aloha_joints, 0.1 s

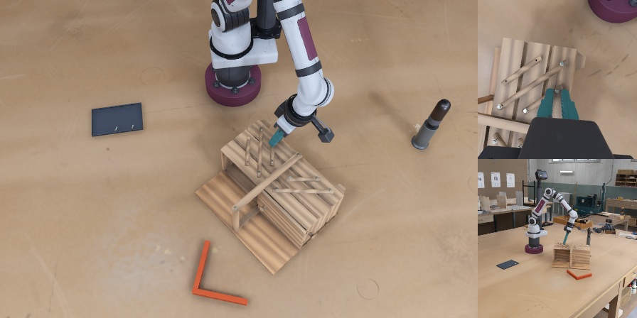R joints -22 23 112 -31 69 151, 301 75 142, -16 -24 -96, -64 76 -9, 12. Camera 879 -82 1090, -49 5 -87, 13 99 -1
[-0.378, 0.407, 1.958, -0.533, 1.200, 2.628, 0.15]

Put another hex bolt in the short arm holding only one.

[-0.377, 0.406, 1.960, -0.532, 1.198, 2.627, 0.15]
